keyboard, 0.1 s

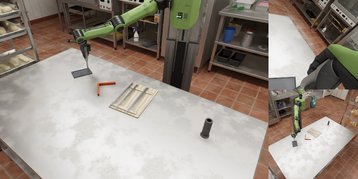R -370 696 1394, 2 100 2, 10 -2 99, 21, tips 16 21 124, 24 57 125, 6 58 125, -11 43 56. Base. Camera 845, 0 59 81, 100 0 0

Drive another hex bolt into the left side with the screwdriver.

> d2 x15
